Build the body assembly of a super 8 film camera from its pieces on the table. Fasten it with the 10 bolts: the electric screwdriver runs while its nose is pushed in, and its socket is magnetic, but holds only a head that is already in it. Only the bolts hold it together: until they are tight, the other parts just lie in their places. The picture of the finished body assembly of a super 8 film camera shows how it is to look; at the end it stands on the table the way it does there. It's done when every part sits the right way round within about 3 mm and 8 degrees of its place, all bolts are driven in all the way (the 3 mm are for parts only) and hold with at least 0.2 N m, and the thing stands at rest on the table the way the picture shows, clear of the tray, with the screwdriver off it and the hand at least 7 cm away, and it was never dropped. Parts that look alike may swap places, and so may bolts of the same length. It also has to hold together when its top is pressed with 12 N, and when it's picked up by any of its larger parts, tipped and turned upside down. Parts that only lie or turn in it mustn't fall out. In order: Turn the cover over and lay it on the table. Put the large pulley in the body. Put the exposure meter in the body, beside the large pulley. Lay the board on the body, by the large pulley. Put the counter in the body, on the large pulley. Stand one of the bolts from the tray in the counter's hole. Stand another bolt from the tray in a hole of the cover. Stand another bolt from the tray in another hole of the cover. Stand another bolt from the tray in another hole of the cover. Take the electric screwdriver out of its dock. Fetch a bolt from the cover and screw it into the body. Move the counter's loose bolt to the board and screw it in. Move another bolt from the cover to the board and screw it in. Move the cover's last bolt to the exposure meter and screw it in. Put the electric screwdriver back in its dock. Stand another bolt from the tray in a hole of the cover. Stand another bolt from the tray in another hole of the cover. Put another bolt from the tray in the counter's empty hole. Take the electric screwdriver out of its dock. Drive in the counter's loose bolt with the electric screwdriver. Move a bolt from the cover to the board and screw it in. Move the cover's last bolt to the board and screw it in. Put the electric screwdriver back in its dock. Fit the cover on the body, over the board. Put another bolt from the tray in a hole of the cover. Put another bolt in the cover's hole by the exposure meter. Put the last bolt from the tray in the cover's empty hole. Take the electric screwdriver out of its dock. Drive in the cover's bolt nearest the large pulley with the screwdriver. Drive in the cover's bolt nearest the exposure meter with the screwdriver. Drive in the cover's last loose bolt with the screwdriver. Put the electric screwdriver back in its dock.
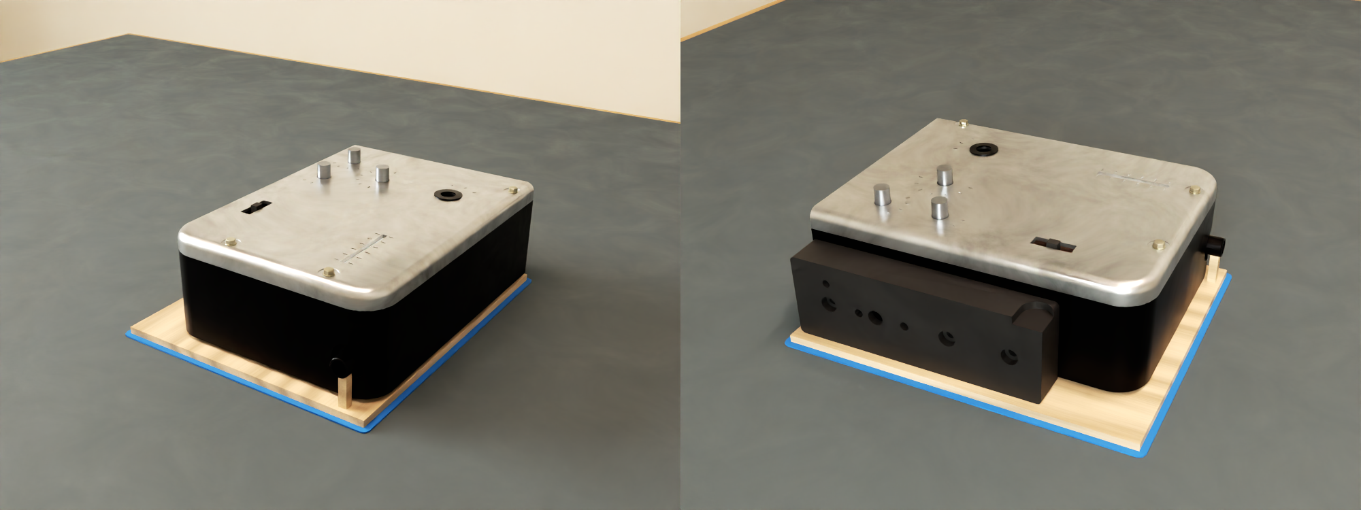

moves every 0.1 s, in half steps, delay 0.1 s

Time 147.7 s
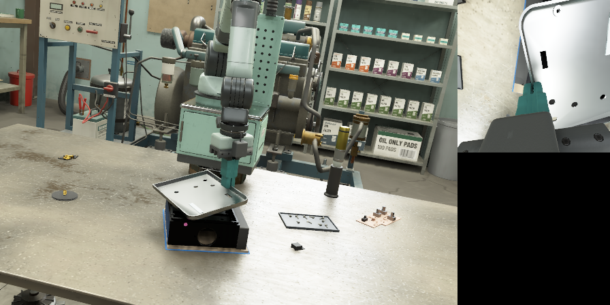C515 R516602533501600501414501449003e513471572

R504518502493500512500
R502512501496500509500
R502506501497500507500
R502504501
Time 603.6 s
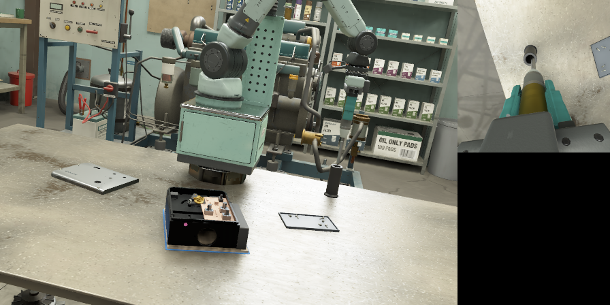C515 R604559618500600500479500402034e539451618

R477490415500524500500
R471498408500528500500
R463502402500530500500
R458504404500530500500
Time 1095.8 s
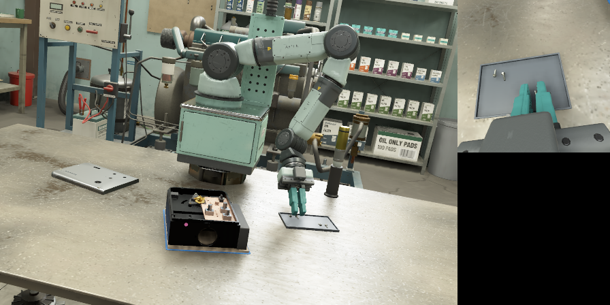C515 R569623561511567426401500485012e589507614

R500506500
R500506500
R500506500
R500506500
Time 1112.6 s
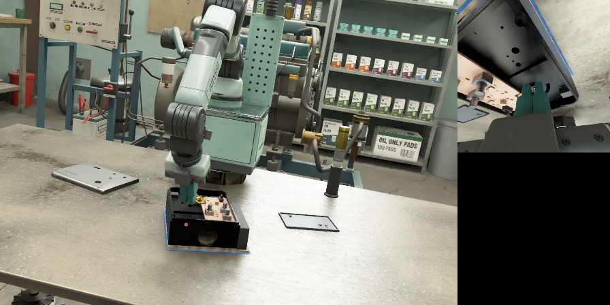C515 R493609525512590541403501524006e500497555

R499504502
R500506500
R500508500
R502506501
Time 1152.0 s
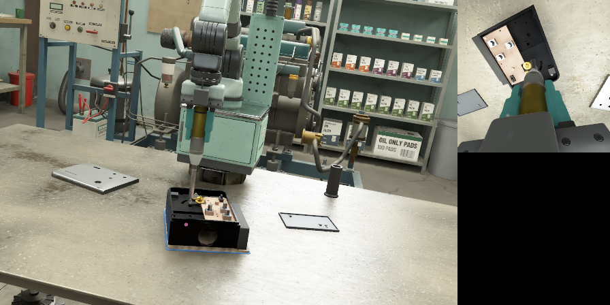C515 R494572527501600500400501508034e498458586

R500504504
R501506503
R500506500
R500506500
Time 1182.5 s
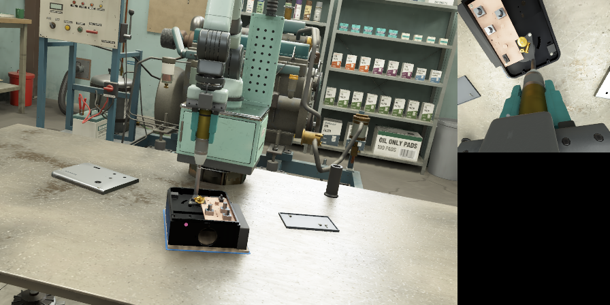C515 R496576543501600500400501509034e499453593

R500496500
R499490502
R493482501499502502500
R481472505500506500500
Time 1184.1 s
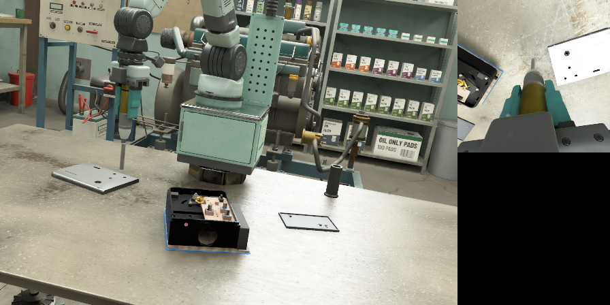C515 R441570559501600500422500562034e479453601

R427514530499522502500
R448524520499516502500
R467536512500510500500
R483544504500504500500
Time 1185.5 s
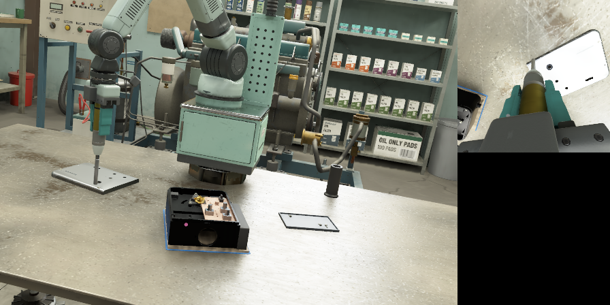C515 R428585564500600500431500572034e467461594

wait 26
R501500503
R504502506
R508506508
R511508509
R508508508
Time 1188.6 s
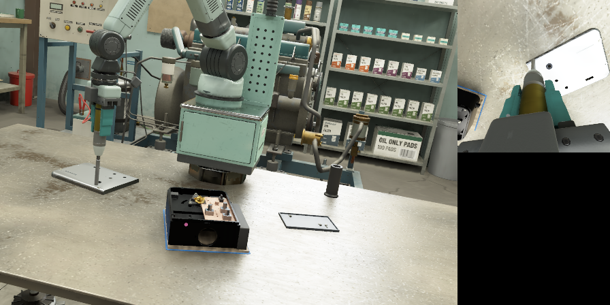C515 R429587566500600500431500572034e467461594

R502504505
R501504503
R502504501
R500504500
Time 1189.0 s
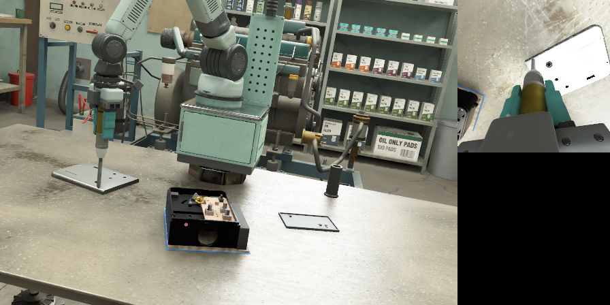C515 R429588566500600500431500572034e467462594

R500506500
R500508500
R502508501
R502510501
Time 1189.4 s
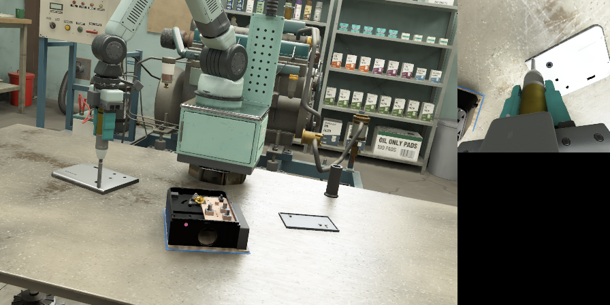C515 R429588566500600500431500572034e466462594

R501510503
hold
hold
hold
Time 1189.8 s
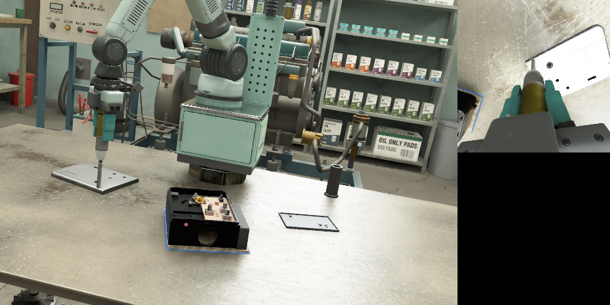C515 R429589567500600500431500572034e466462594

hold
hold
hold
hold
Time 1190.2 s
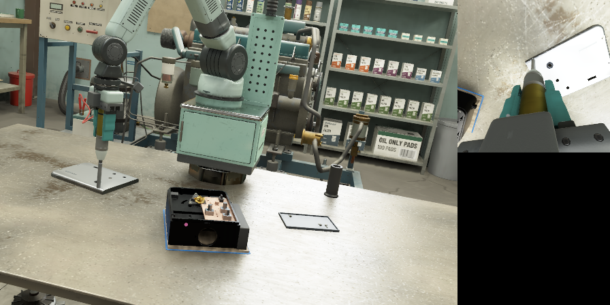C515 R429589567500600500431500572034e466462594

hold
hold
hold
hold
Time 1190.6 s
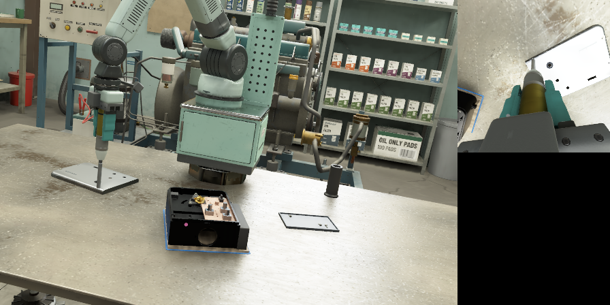C515 R429589567500600500431500572034e466462594

hold
hold
hold
hold
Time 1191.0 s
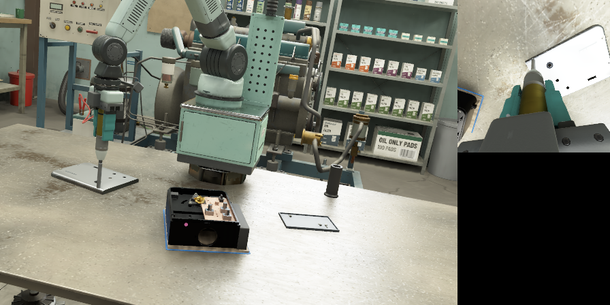C515 R429589567500600500431500572034e466462594

hold
hold
hold
hold
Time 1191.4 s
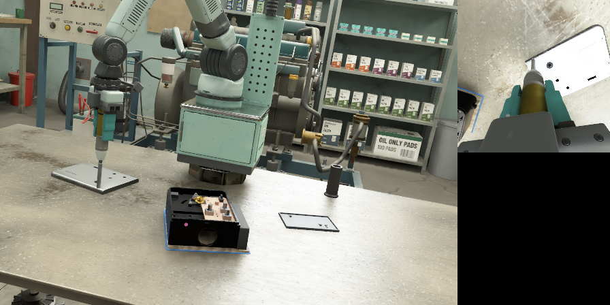C515 R429589567500600500431500572034e466462594

hold
hold
R502504501
R502500501
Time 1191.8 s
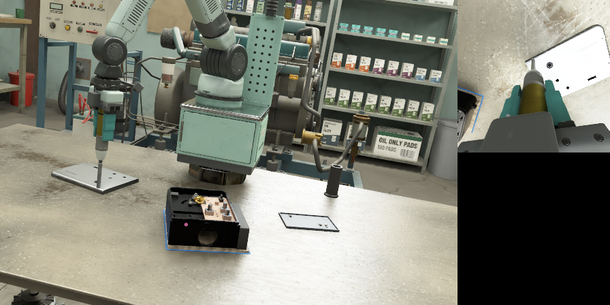C515 R429589567500600500431500572034e466462594

R502496501
R502492501
R501488498
R501480498
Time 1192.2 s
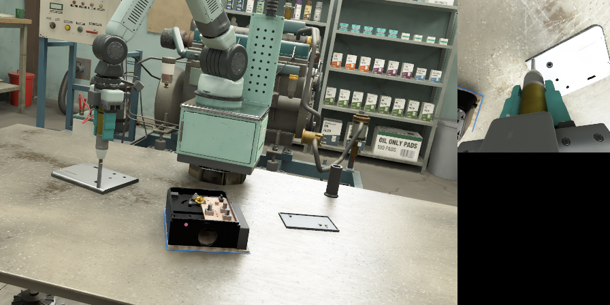C515 R430588567500600500431500572034e467461594

R500472500501500498500
R500462500
R500448500
R500438500
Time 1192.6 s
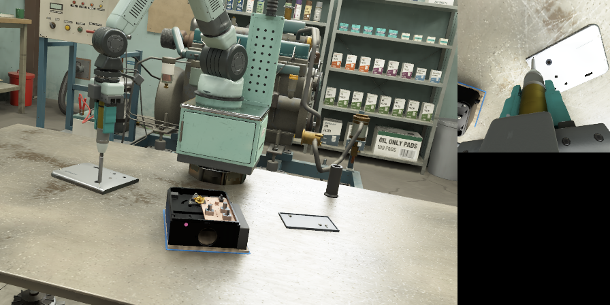C515 R430581567501600500431500572034e470458598

R505434493500498500500
R514438486500494500500
R532452474500488500500
R551466461500482500500
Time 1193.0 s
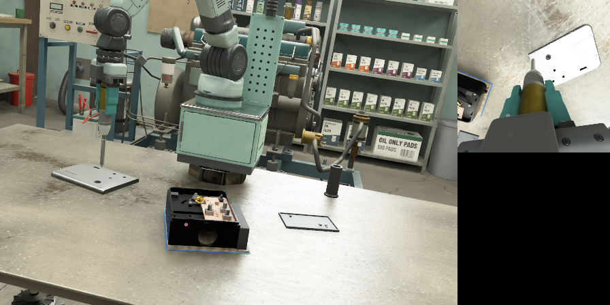C515 R433567564501600500427500569034e477452603

R568482446500476500500
R580492438500472500500
R590498436500470500500
R593500437498472499500
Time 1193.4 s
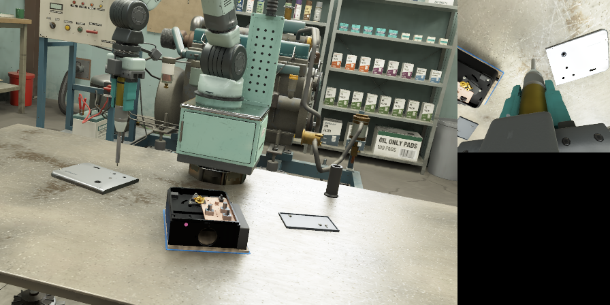C515 R450565551500600501415500553034e484451601

R594500442498472499500
R595498444500472500500
R597498445500470500500
R602498447500470500500
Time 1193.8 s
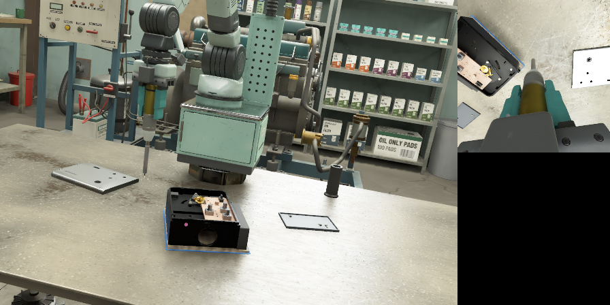C515 R468565540500600500407500536034e491452596

R601496451498472499500
R599496455498472499500
R600496457500472500500
R602498458500472500500
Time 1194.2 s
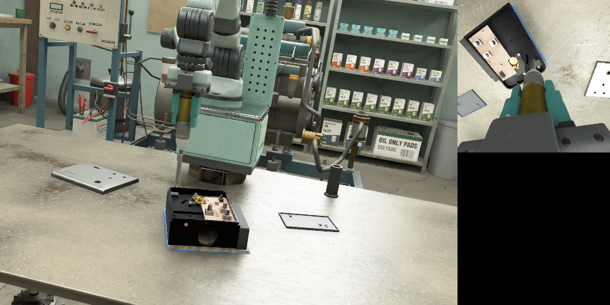C515 R490565530500600500401500515034e498454592

R598500463500472500500
R593504469501476498500
R576508478499480497500
R557512487498484499500
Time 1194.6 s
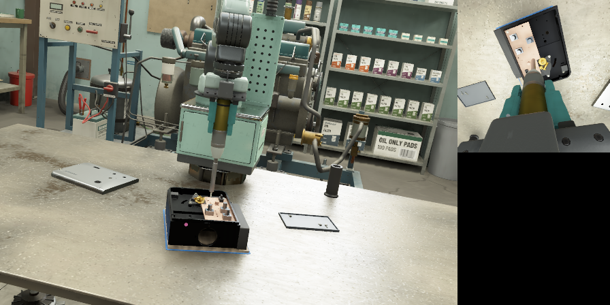C515 R511566523501600501400501496034e505457586

R533512494500490500500
R517512496
R503508497
hold
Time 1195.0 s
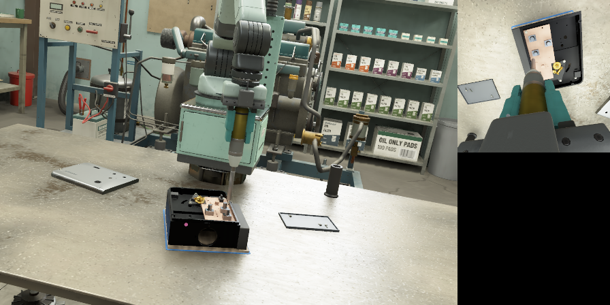C515 R517569521501600501401501490034e507459584

hold
hold
R499498502
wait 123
R501500503
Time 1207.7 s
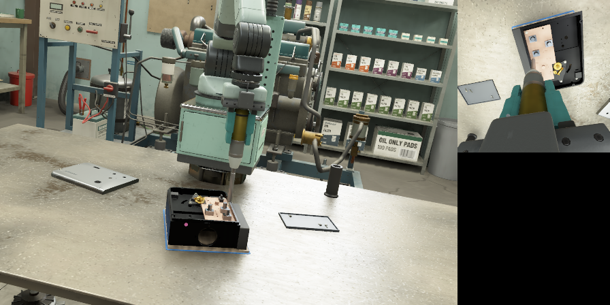C515 R517569522501600501401501490034e507459584

R500502504
R500504504
R502506505
R501506507
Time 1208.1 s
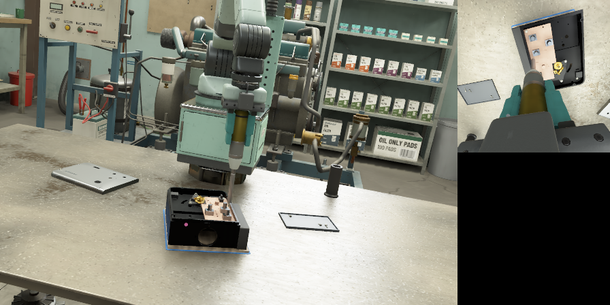C515 R517570523501600501401501490034e507459584

R500506506
R498504504
R499504502
R499504502
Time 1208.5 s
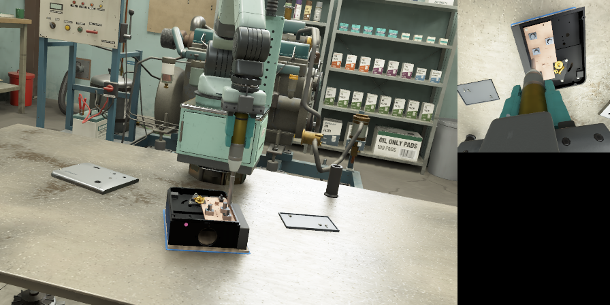C515 R517572524501600501401501490034e507459584

R501504503
R502504501
R502504501
R500504500
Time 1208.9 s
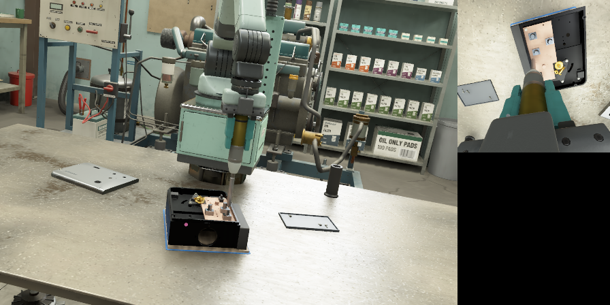C515 R517573524500600500401500490034e507460583

R500504500
R499502502
R500498500
hold
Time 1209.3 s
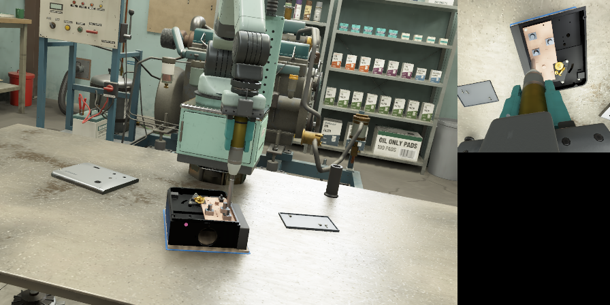C515 R517574524500600500401500490034e507460583

hold
hold
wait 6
R501498503
hold
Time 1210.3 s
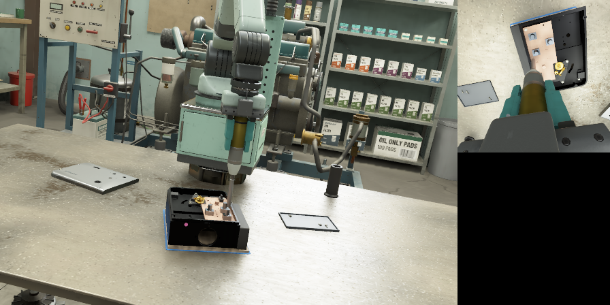C515 R517574524500600500401500490034e507460583

R501500503
R500504500
R499506502
R499508502
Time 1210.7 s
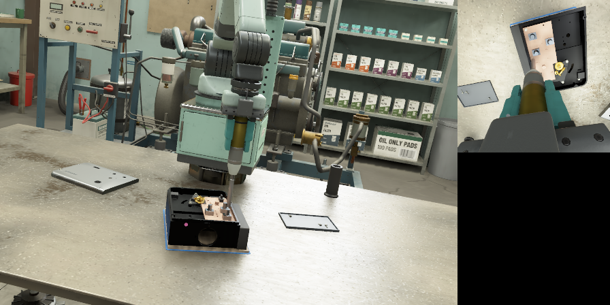C515 R517574524500600500401500490034e507460583

hold
R501506503
R501506503
hold
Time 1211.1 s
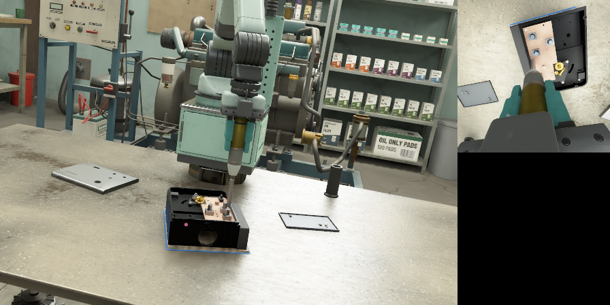C515 R517574524500600500401500490034e507460583

hold
R499506502
hold
R499508502
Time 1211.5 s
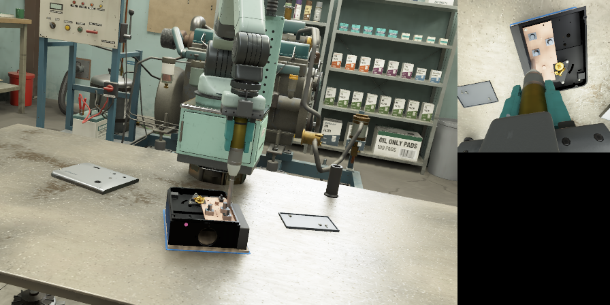C515 R517574524500600500401500490034e507460583

hold
hold
R501506503
hold
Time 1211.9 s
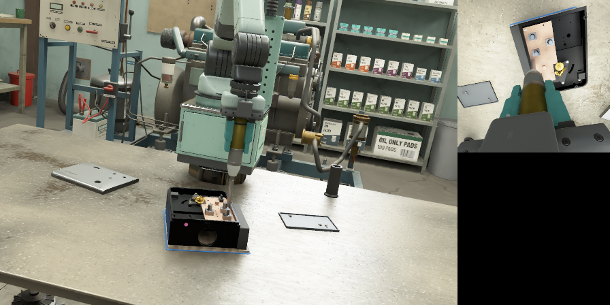C515 R517575524500600500401500490034e507460583

hold
hold
R501508503
hold
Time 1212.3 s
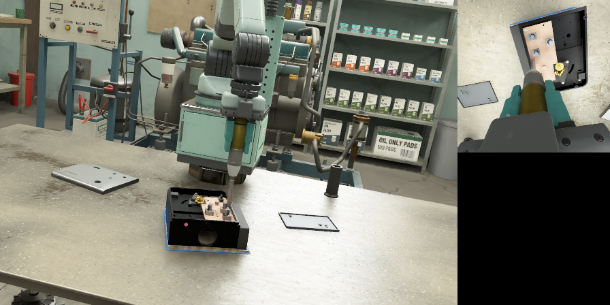C515 R517575524500600500401500490034e507460583

hold
hold
hold
R499508502
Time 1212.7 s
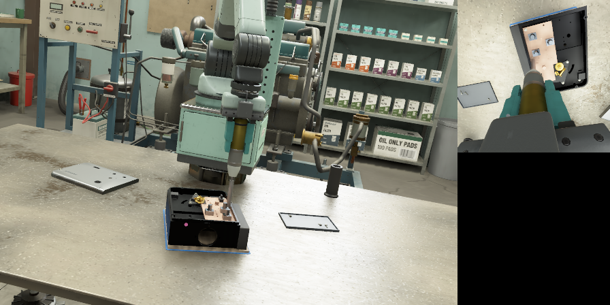C515 R517575524500600500401500490034e507460583

hold
hold
R501508503
hold
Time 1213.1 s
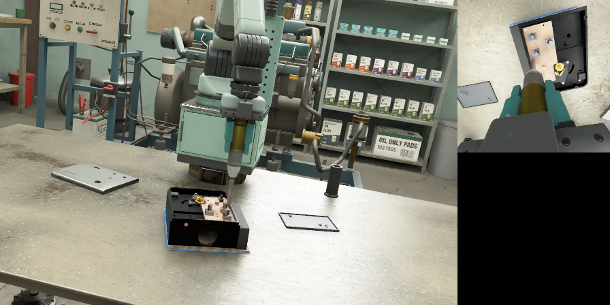C515 R517575524500600500401500490034e507460582

hold
hold
R499508502
hold
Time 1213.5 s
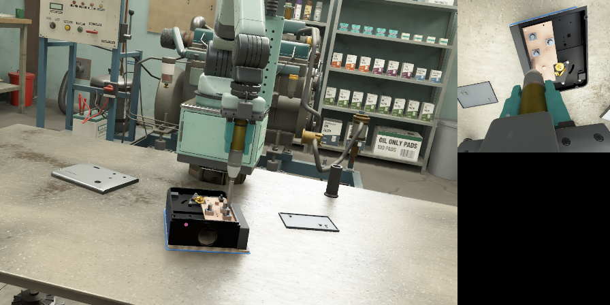C515 R517576524500600500401500490034e507460582

R499508502
hold
R499510502
hold
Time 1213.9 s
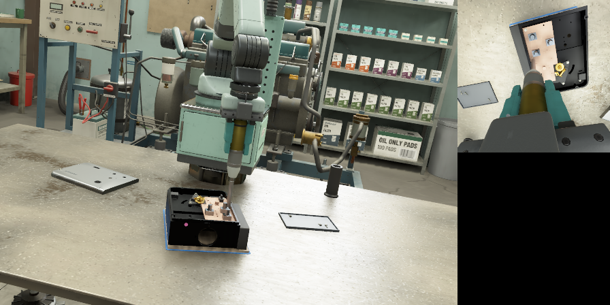C515 R517576524500600500401500490034e507461582

hold
hold
hold
hold
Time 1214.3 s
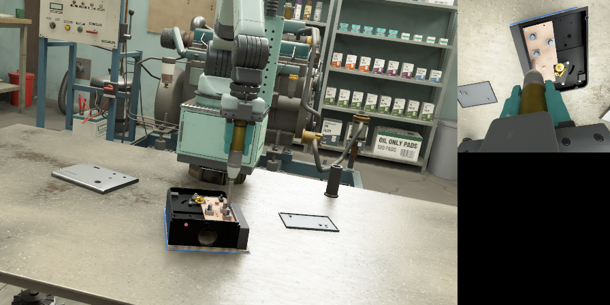C515 R517576524501600500401501490034e507461582

hold
hold
hold
hold
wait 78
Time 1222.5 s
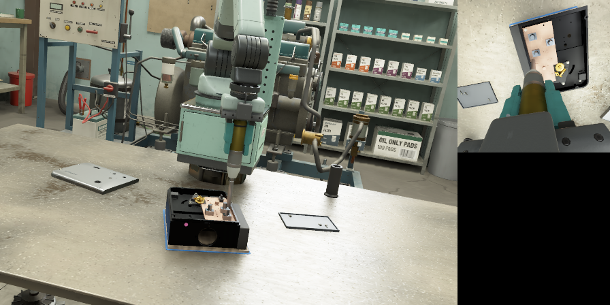C515 R517576524501600500401501490034e507461582

hold
hold
hold
hold
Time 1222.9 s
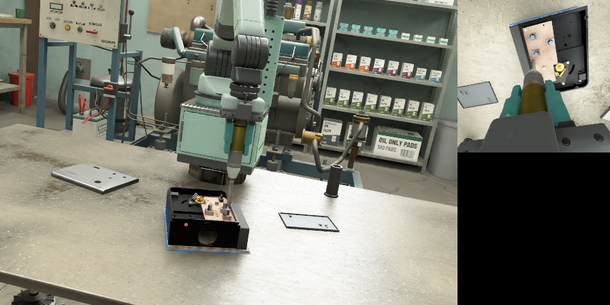C515 R517576524501600500401501490034e507461582

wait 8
R501504503
R501500503
R500496500
R497490501
R491480501503502499500
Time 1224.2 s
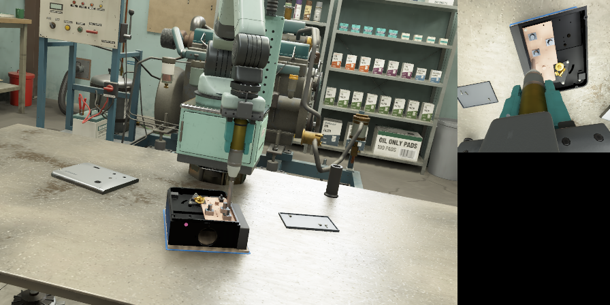C515 R517575524501600500401501490034e507460583

R476472501502506501500
R457472499500510500500
R435480499500516500500
R414488499500522500500
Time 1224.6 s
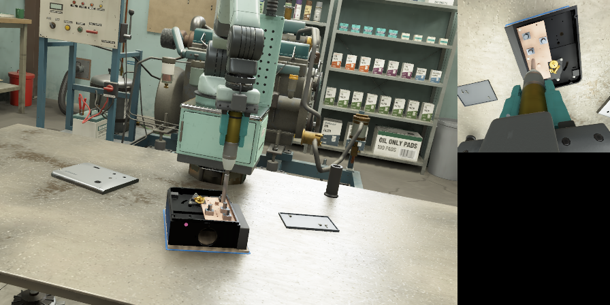C515 R508570524501600501400501497034e503458585

R400494501499524502500
R396496506499526502500
R400496512500526500500
R399498519500526500500
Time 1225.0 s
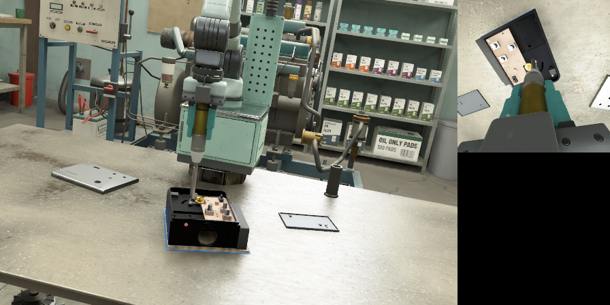C515 R487569525501600500401500516034e495458587

R398500522500526500500
R399502525500526500500
R399502529499526502500
R403502535499526502500
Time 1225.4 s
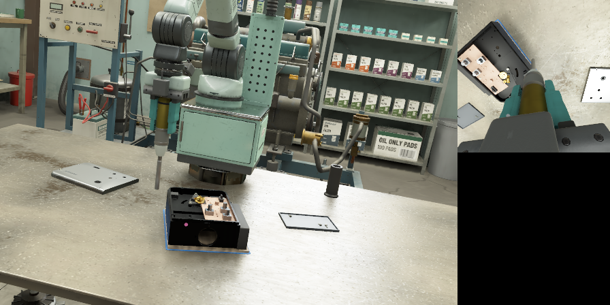C515 R467570529501600500406501533034e487458588

R405500541500526500500
R405496545500526500500
R408494550502526501500
R406496554502526501500
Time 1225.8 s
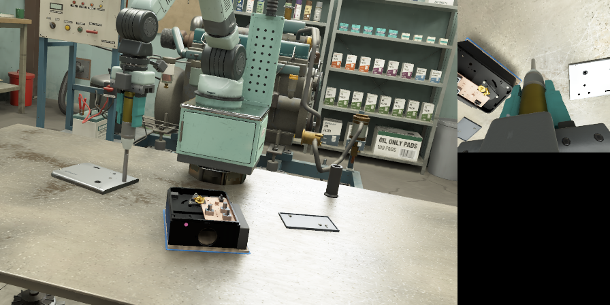C515 R447570538500600500414500551034e479458591

R409496557500526500500
R416496560499524502500
R419496564499526502500
R421498569500526500500
